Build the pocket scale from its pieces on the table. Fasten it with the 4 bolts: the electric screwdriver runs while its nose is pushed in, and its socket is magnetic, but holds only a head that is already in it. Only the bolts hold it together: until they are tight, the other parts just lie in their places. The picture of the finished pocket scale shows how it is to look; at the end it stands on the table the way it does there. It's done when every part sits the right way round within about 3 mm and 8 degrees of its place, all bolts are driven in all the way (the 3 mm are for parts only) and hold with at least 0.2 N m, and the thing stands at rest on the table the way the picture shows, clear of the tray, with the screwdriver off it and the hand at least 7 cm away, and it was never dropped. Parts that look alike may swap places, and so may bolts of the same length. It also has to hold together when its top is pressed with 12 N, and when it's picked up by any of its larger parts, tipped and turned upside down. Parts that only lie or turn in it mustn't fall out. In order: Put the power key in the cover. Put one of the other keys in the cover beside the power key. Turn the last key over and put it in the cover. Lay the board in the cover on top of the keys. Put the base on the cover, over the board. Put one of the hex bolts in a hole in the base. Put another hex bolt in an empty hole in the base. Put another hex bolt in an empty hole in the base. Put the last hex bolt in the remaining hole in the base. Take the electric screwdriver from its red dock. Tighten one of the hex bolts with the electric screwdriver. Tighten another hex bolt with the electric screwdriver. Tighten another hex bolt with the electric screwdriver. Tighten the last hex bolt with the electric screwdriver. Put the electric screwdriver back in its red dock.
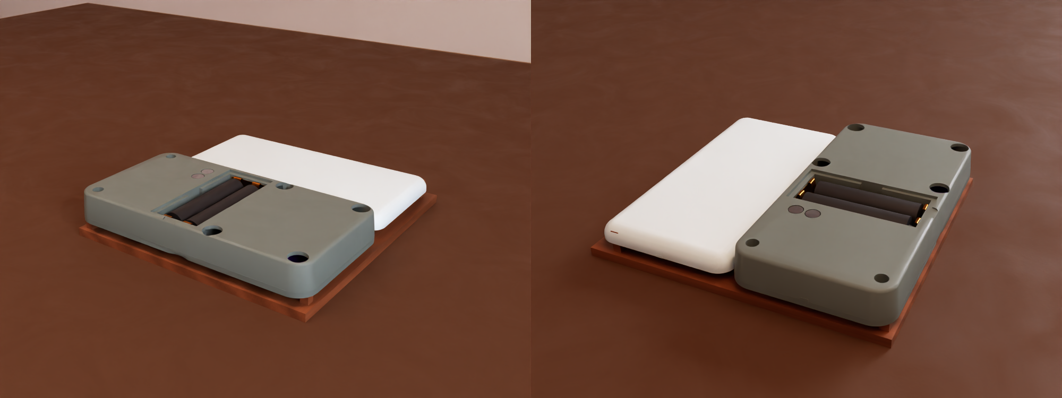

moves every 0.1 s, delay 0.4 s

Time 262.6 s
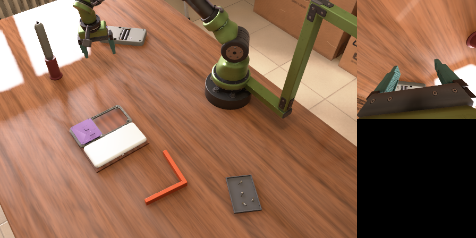C550 R426714513504599515401507485090e490620485

R503500547502508499500
R503501547503508499500e488520512
R503502545503507499500e486523507
R501503540502505499500e486525509
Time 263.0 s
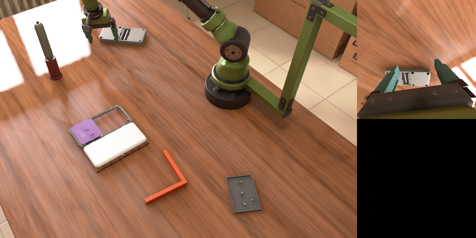C550 R427714536509598518400509499090e486627494

R500505532502504500500
R500507522501503500500e493518509
R500506512501502500500
R499505504
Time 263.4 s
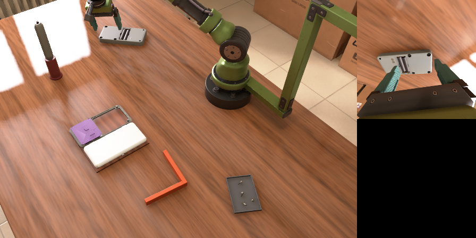C550 R428714553512597520401510509090e482634498

R499503501
hold
hold
R500500500
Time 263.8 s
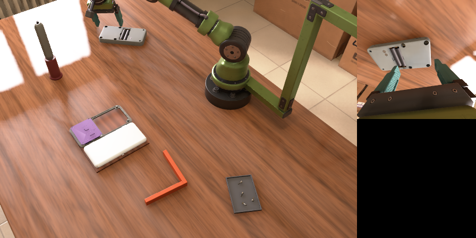C550 R428717561513597521401511513090e479642502

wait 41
R500503501
R500507501
R500512501
R501515501e495509497
R501516501
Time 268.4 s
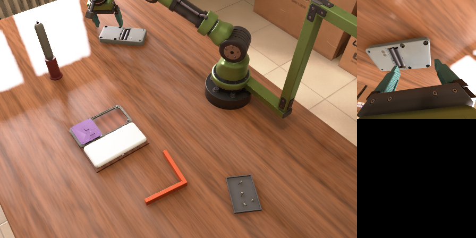C550 R428717561513597521401510513090e479642502

R500513501
R500509501
R500506500
R500503500
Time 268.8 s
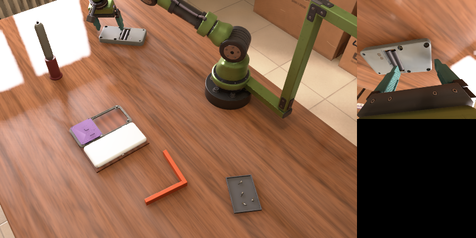C550 R428723562513597521401511513090e477646501

R500502500
R500501500
R500501500
hold
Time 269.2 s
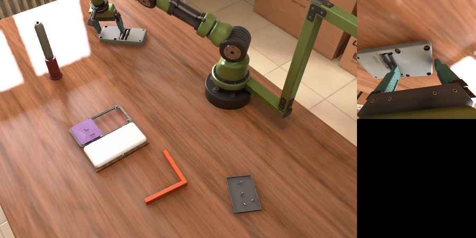C550 R428726562513597521401511513090e476647502

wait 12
R500501500500500500480
hold
hold
hold
hold
hold
hold
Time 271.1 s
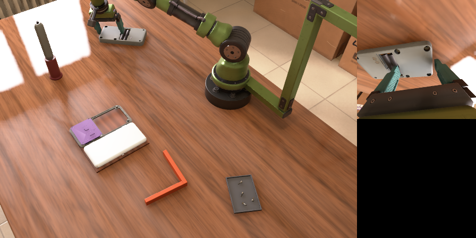C550 R428727562513597521401511513090e476647502

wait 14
R499498501
R499494501
R499486498
R500480494500499500500
R499477487500498500500
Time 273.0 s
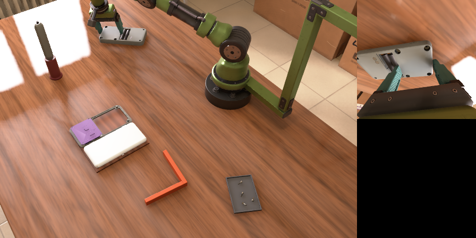C550 R428727562514597521401511513082e476647502

R499478480500497499500
R499483470500495499500
R499489462500493500500
R498493456500493500500
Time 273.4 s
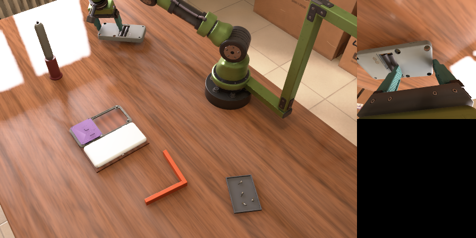C550 R428719560512597521401510511082e478642499

R498493454500493499500
R498494454500492499500
R498495453499492499500
R497496452499492499500
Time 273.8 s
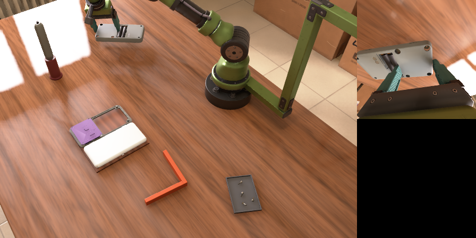C550 R427714544510597523401510502082e481632488

R496496451500492499500
R496497451500492500500
R496497452500492500500
R496496452500492499500
